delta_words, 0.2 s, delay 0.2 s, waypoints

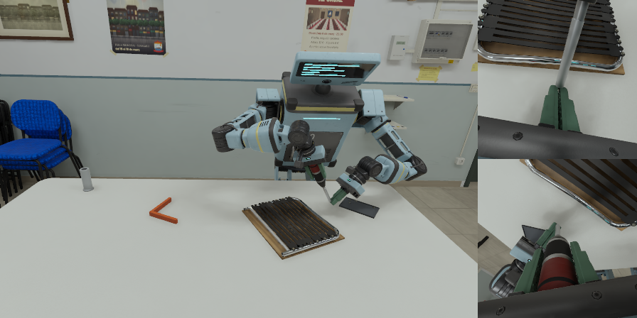R 318 461 964, 48 86 15, -83 39 39, 37. L 407 596 996, -69 69 -20, -27 0 96, 2. Base. Camera 654, 1 38 92, 100 -2 0

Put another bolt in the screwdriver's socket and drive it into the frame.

R up 2 near 1 tipaway 0 close 10 L right 0 tipaway 0 open 8 B500500500
